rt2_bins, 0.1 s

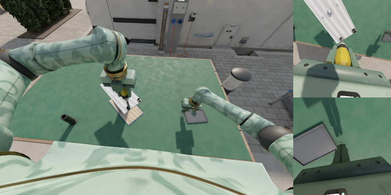R 438 -228 40, 0 17 -98, 2 98 17, 2. L 347 125 330, 1 0 -100, 1 -100 0, 33. Base. Head 5 57. Camera 112 7 676, 54 5 -84, 9 -100 0

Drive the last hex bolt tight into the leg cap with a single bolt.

0 126 145 129 133 132 107 255 128 128 128 128 128 128 255 128 128 128 128 128
